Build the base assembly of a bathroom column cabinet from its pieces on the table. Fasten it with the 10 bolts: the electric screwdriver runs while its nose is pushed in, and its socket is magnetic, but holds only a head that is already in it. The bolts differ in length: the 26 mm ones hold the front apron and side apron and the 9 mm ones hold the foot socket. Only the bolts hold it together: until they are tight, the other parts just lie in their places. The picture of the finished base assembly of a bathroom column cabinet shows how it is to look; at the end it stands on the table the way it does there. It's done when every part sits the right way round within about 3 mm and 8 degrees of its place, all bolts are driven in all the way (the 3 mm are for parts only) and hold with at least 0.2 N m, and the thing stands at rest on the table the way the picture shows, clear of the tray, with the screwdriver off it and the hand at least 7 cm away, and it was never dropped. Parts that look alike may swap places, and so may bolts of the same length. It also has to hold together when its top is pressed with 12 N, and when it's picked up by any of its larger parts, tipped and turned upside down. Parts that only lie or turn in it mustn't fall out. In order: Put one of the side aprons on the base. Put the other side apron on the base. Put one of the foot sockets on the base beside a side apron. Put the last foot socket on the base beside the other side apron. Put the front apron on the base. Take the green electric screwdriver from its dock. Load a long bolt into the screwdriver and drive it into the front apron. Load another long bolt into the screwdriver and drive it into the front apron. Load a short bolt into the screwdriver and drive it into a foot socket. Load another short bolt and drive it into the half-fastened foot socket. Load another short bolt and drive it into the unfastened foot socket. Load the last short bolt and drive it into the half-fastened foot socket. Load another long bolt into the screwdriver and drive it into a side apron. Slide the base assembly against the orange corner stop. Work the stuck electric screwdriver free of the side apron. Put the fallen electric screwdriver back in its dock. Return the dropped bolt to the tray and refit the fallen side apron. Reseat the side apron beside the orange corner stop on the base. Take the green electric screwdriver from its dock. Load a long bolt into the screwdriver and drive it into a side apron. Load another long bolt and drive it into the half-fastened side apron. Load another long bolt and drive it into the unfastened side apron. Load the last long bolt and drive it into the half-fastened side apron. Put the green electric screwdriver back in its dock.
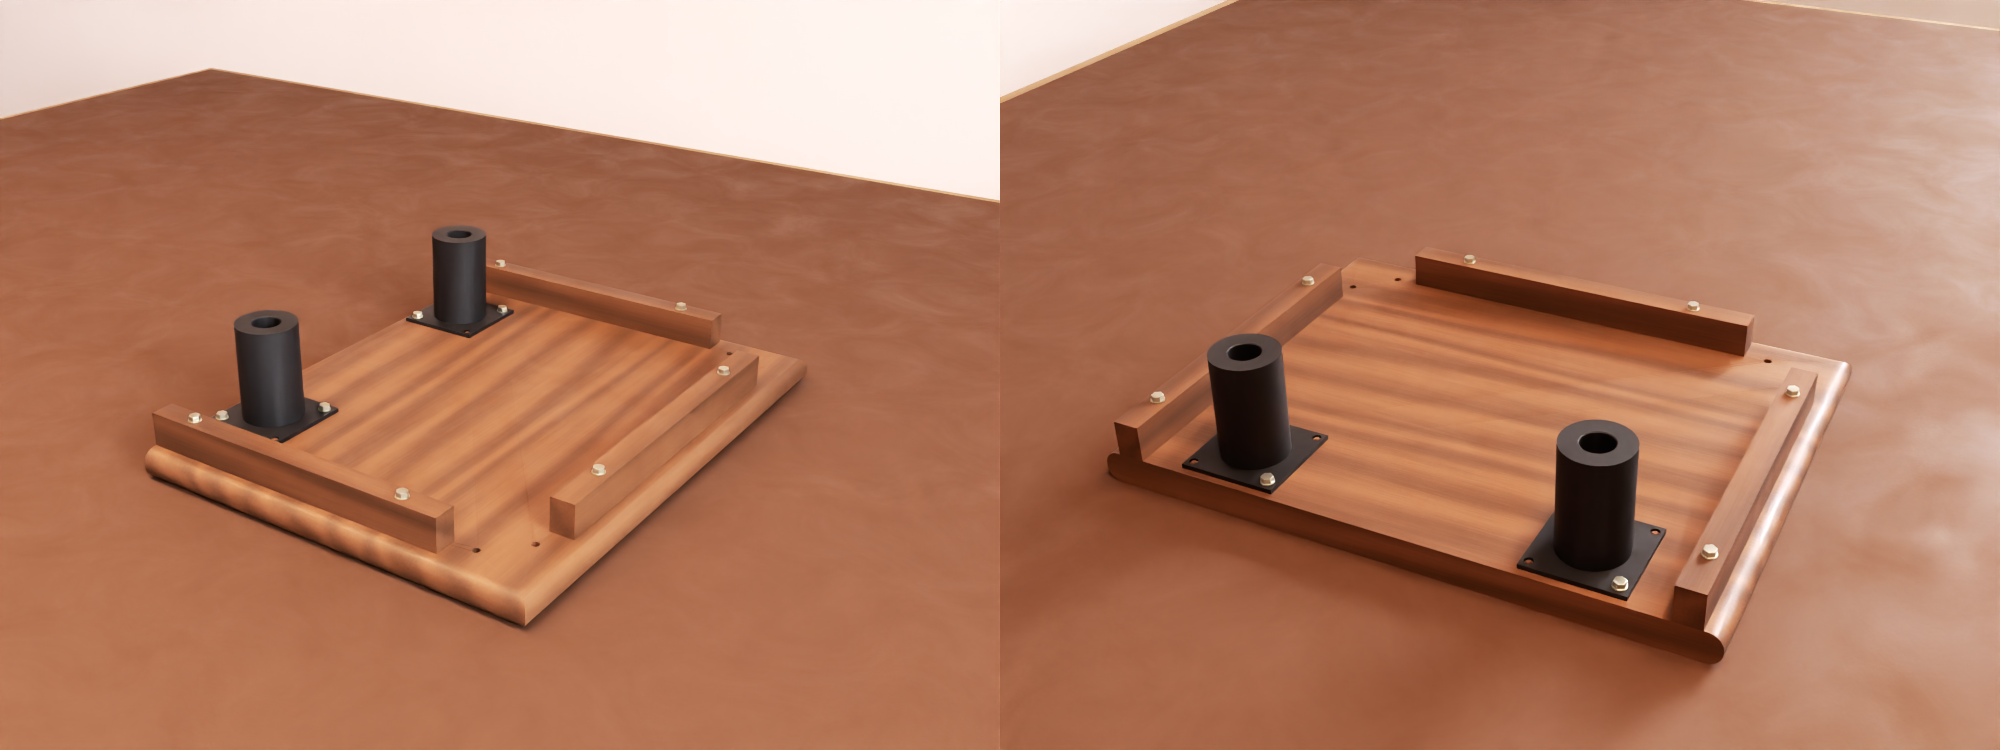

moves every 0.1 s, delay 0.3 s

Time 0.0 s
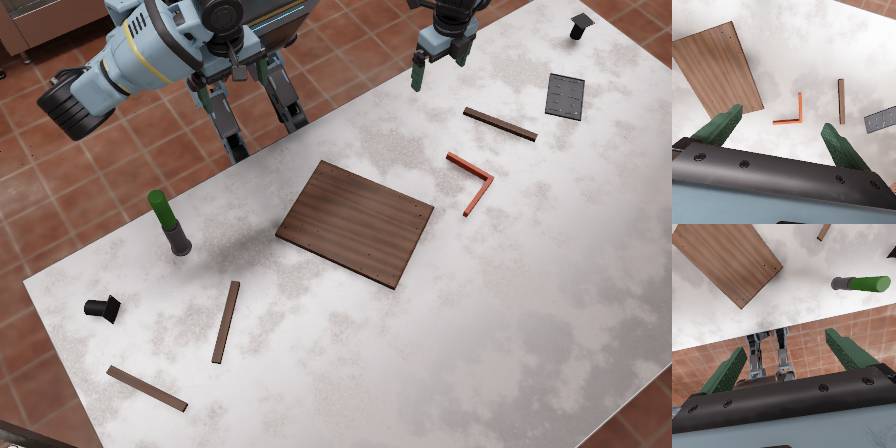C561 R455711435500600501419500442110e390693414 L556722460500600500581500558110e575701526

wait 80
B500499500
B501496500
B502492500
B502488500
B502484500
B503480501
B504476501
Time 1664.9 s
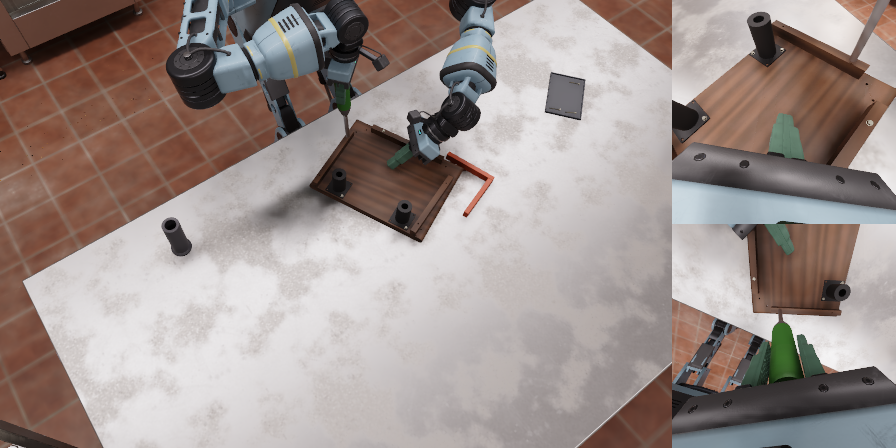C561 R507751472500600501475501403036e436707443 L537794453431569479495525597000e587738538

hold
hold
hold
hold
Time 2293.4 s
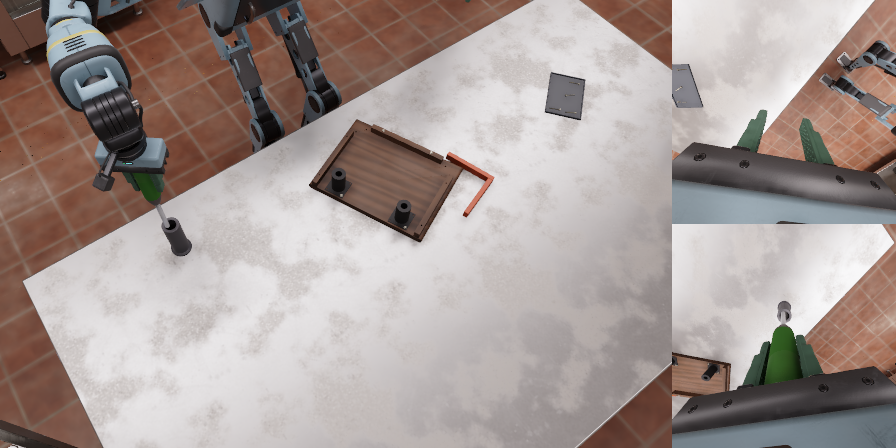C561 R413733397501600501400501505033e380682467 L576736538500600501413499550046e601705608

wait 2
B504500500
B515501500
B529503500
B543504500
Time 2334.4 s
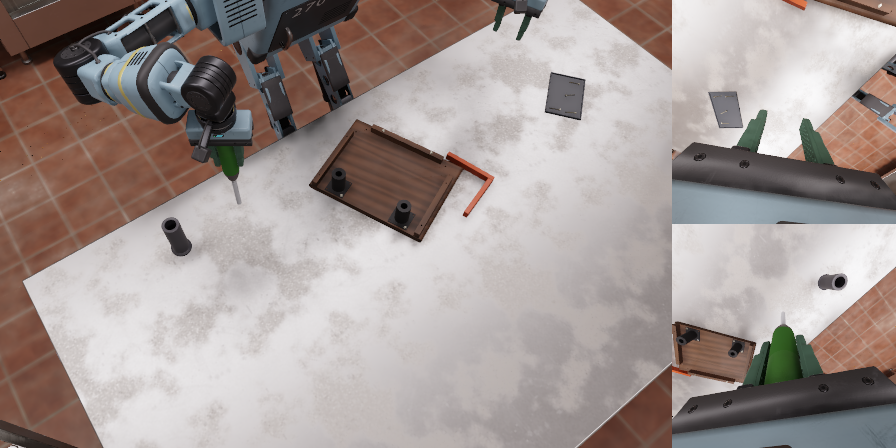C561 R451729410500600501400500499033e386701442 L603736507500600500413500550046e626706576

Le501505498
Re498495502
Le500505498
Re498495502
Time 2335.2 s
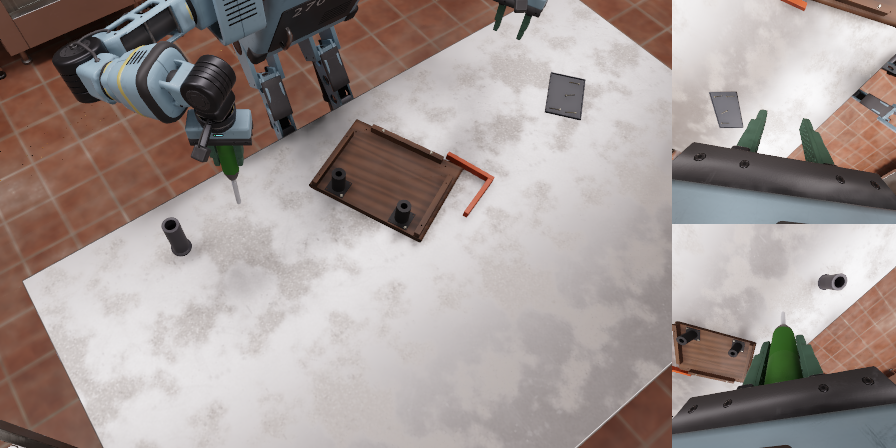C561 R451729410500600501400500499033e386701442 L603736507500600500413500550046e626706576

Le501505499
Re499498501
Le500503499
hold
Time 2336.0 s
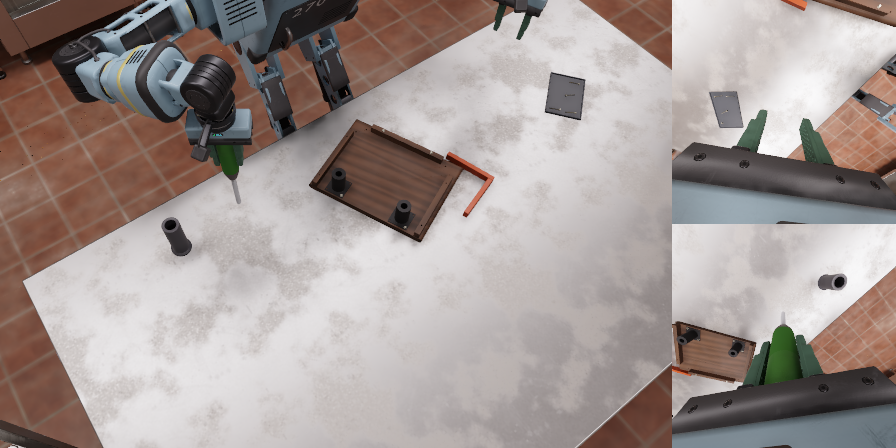C561 R451729410500600501400500499033e386701442 L603736507500600501413499550046e626707576

R500499500e498492503
Le501504499
Re498491503
Re497486505 Le501505498
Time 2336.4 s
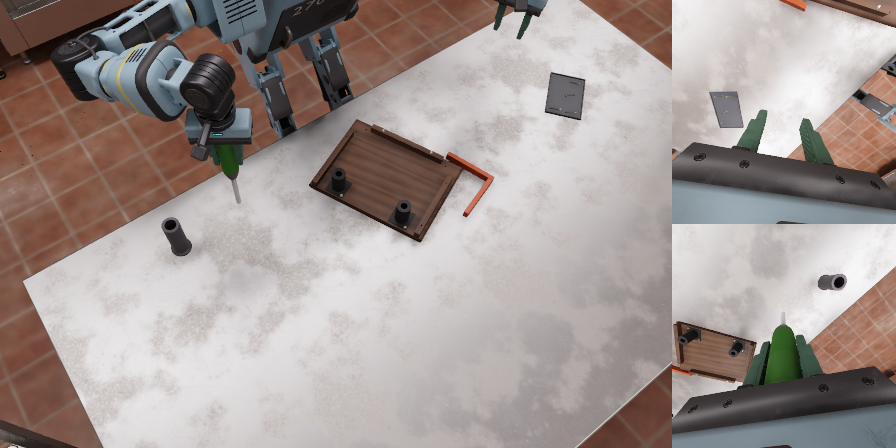C561 R451729410500600501400500499033e386699443 L602737507500600501413499550046e626705577

Re497485505
Re498490504
Re498488504
Re499491503
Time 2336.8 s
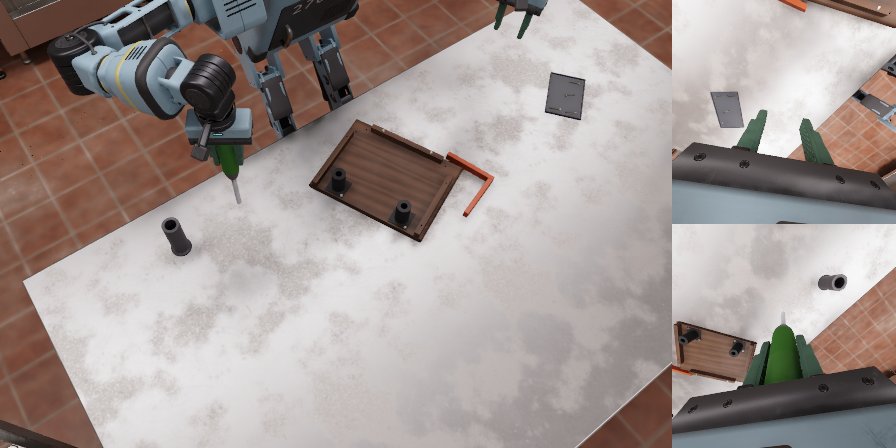C561 R451731410499600502400499499033e385696444 L602737507500600501413499550046e626707576

Re499490504
Re499490504 Le500499500
Re499490504
Re499487504
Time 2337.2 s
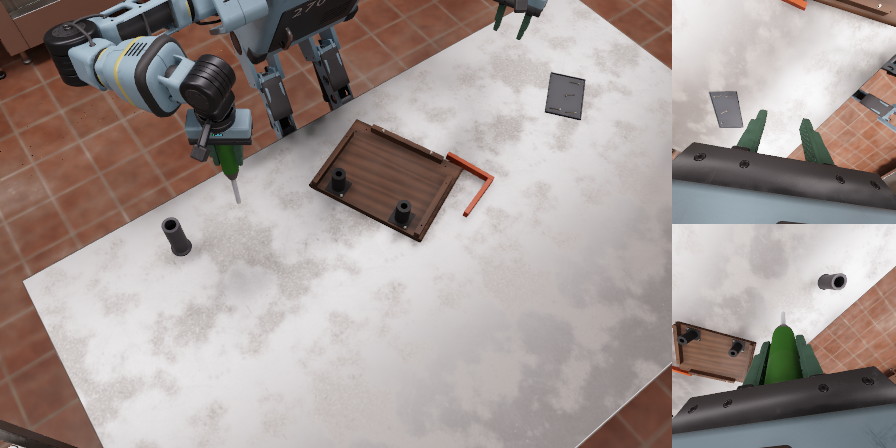C561 R451729410500600501400500499033e385691445 L603736507500600501413499550046e626708576

Re499487504
Re500485505
Re501485506
Re501483506
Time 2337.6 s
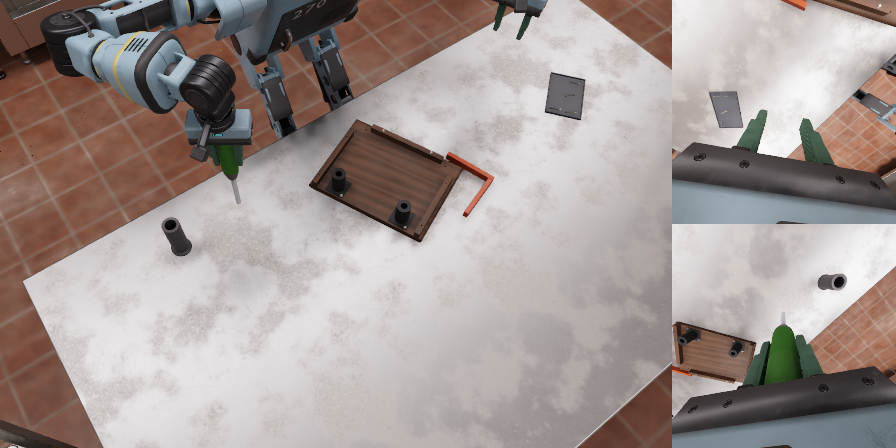C561 R451729410500600501400500499033e384686447 L602736507500600501413499550046e626706576

Re502480507
Re503478508
Re504477508
Re506474509
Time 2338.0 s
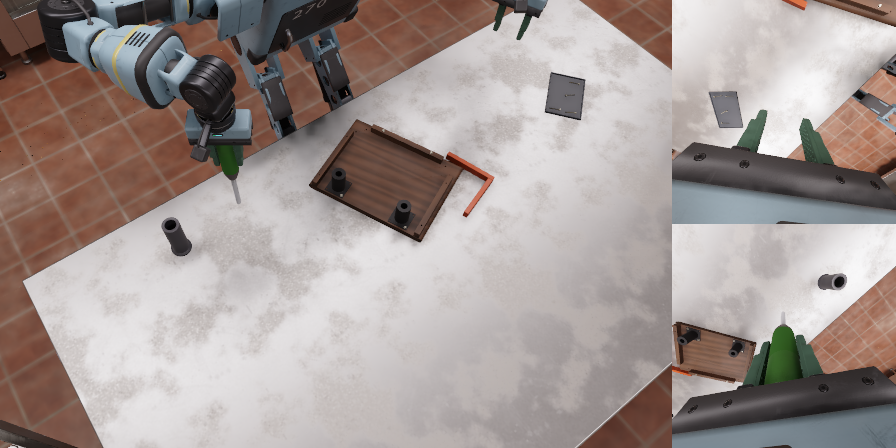C561 R451729410500600501400500499033e385678449 L603736507500600501413499550046e626707576

Re508475510
Re505484507
hold
hold
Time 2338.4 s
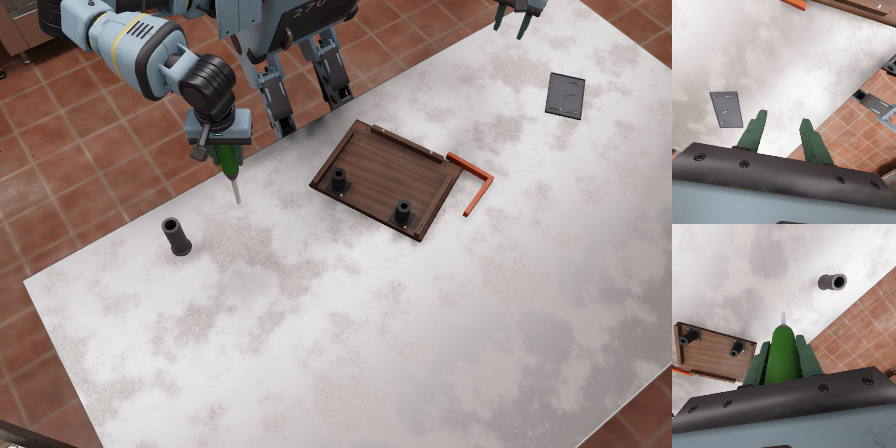C561 R451729410500600501400500499033e388668453 L602736507500600501413499550046e626707576

hold
hold
hold
hold
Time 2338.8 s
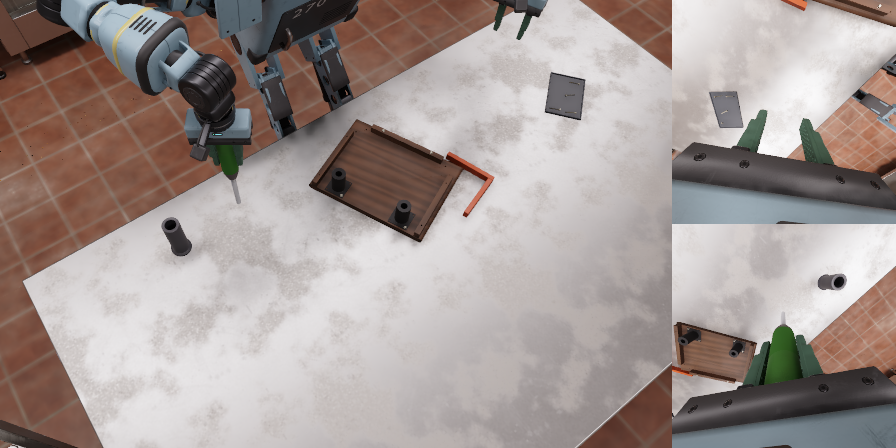C561 R451729410500600501400500499033e388666454 L602736507500600501413499550046e626707576

R499499501
R495498504
R490498508
R484499513
R480499515
R478498516
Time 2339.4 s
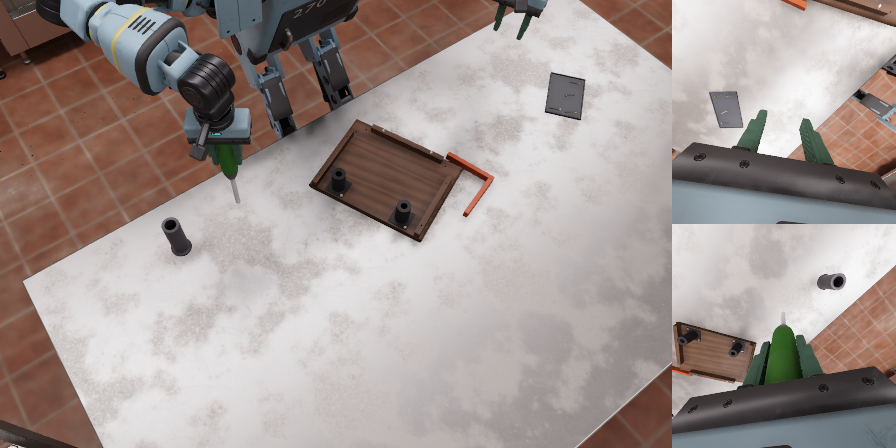C561 R449729411500600501400500499033e385668455 L603737507500600501413499550046e626707576

R478498516e479519516
R479499515
R481499514
R486499511
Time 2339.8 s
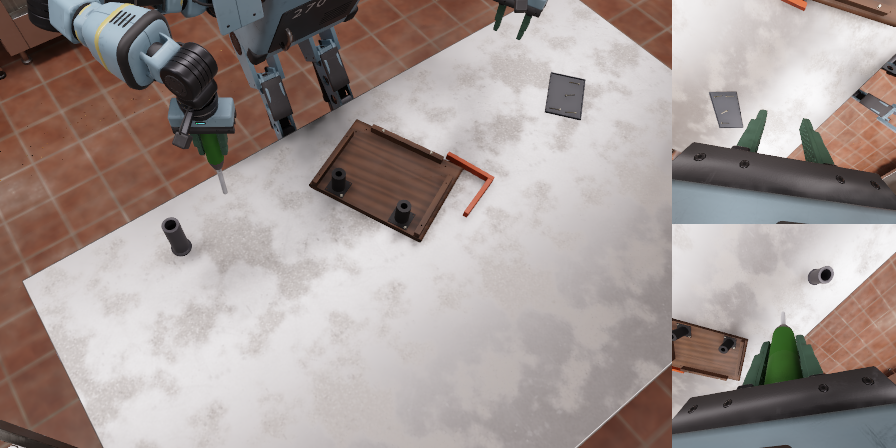C561 R441729417501600501400501499033e375677461 L602736507500600501413499550046e626707576

R490499508
hold
hold
R500499500
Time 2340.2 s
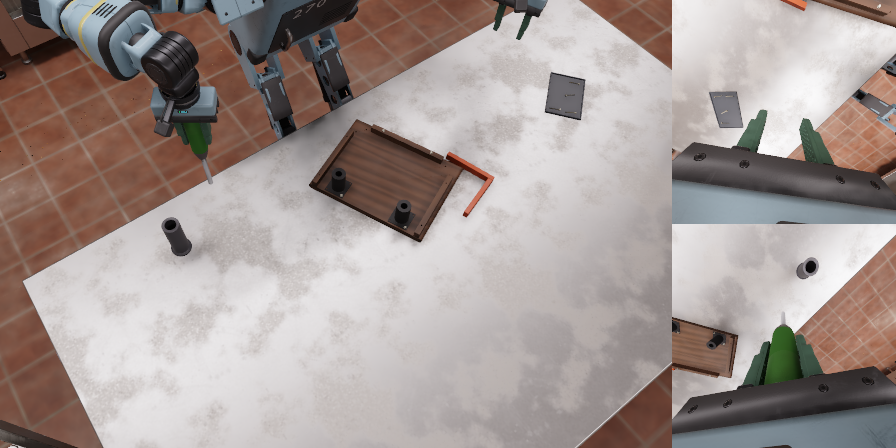C561 R433729423500600501400500499033e370679468 L602736507500600501413499550046e626707576

hold
hold
hold
hold
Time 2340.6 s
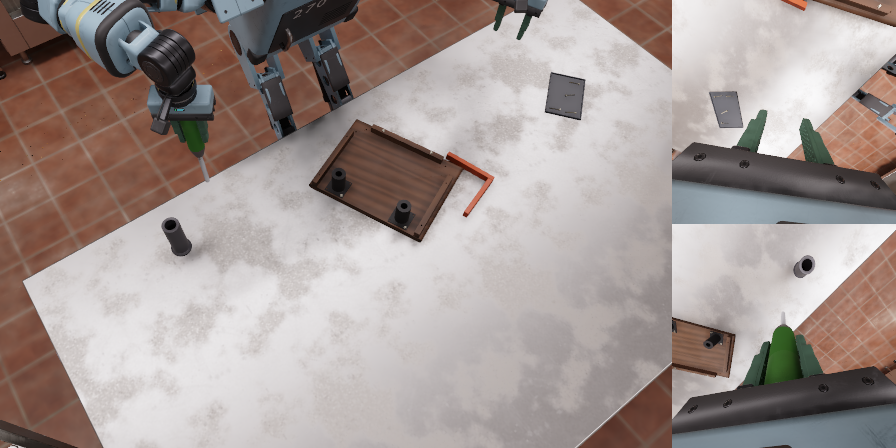C561 R433729423500600501400500499033e370678468 L603736507500600501413499550046e626707576

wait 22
Re498510497
Re496521492
Re496525490
R500499500e498523491
Re499522492
Re500519493
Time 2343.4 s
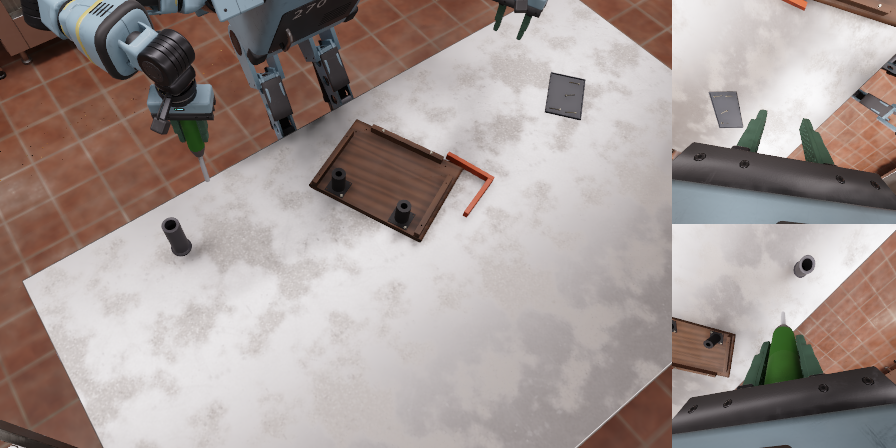C561 R433728423500600501400500499033e369685466 L603736507500600501413499550046e626707576

hold
hold
hold
hold
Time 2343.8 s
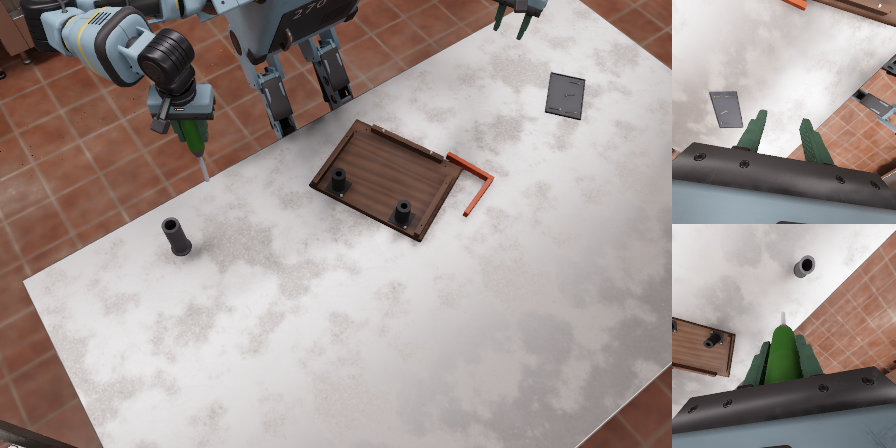C561 R433729423500600501400500499033e369693463 L603737507500600501413499550046e626707576

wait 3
Re500507497
Re500512495
Re501513495
Re501511496
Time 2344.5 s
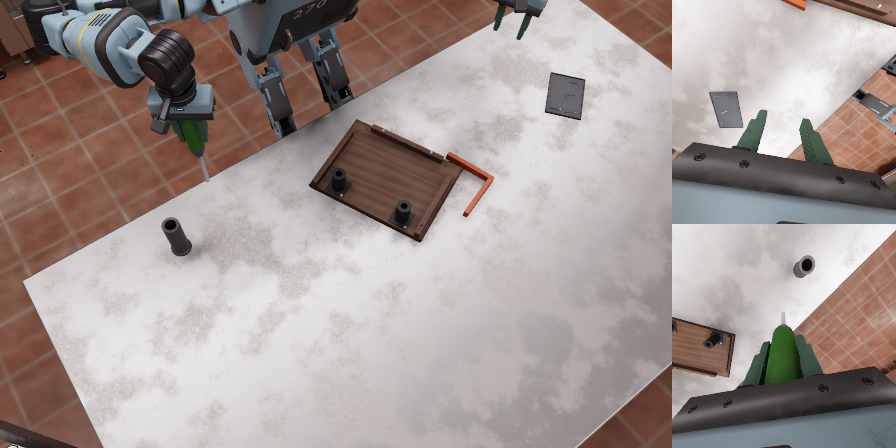C561 R433728423500600501400500499033e369694463 L603736507500600501413499550046e626707576

Re501511496
Re501508497
Re501507497 Le500498501
hold
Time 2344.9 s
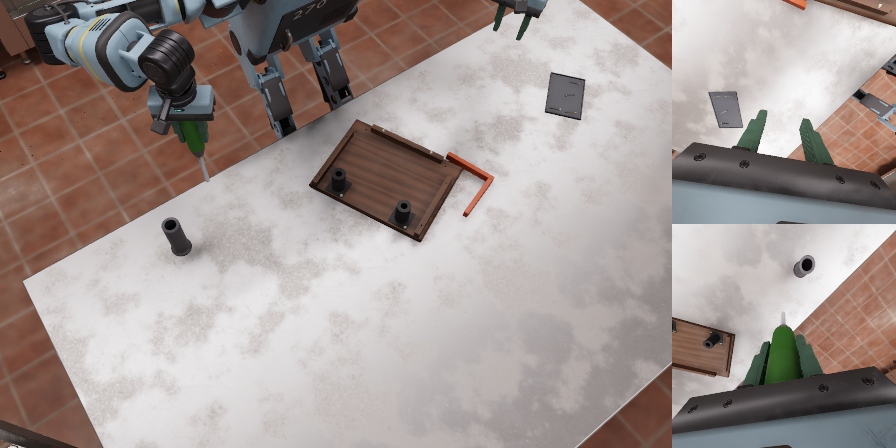C561 R433728423500600501400500499033e370698461 L603736507500600501413499550046e626708576

Re500505498
hold
Re501506498
Le499498501
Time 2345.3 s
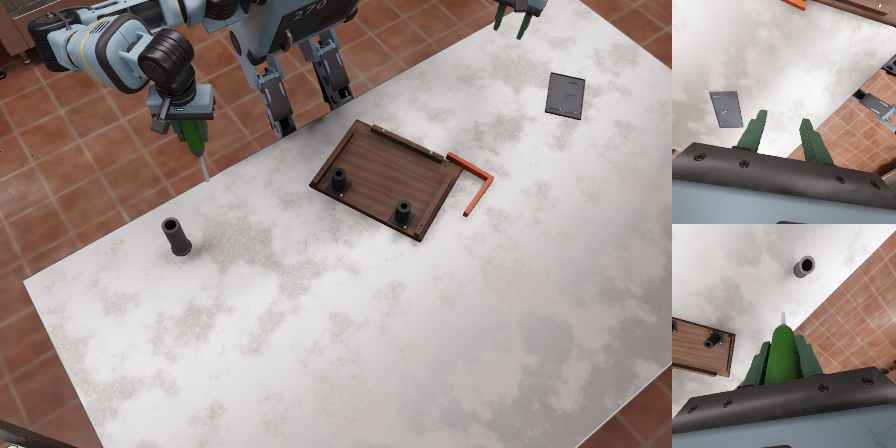C561 R433728423500600501400500499033e370701460 L602736507500600501413499550046e626707576

Re501505498
Le499498501
Re502510496
Le499495502
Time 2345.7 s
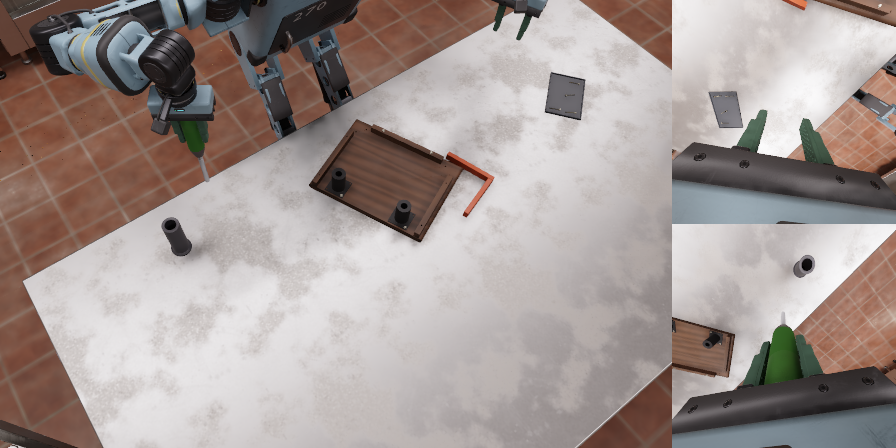C561 R433728423500600501400500499033e370701459 L603735507500600500413500550046e626707576

Re502509496
Le499495502
Re502509496
Le499496502
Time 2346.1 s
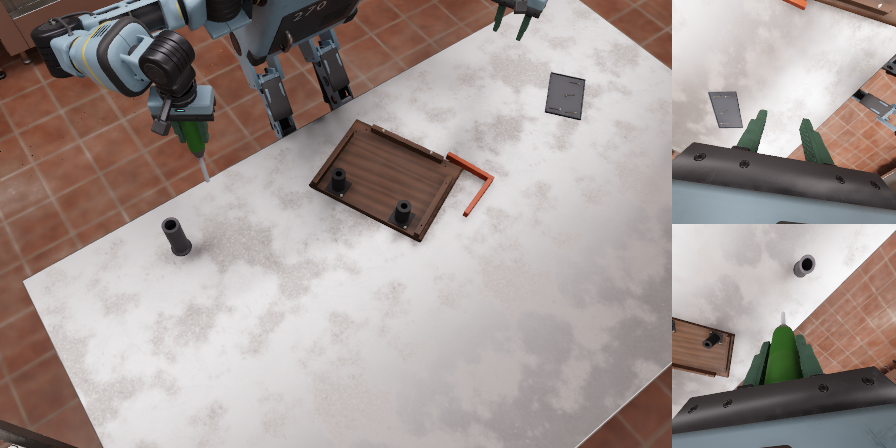C561 R433728423500600501400500499033e371703459 L603735507500600500413500550046e626707576

Re502509497
Le499495502
Re502508497
Le499496502
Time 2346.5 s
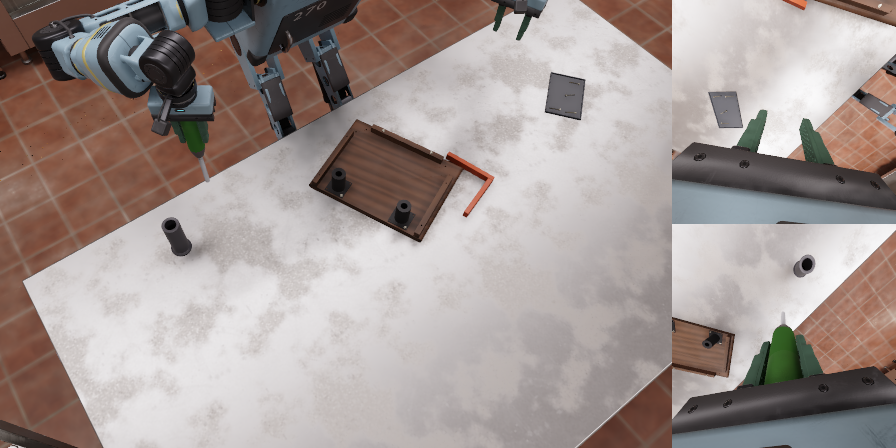C561 R433728423500600501400500499033e371704458 L603735507500600500413500550046e626707576

Re502508497
Le499496502
Re502508497
Le499495502
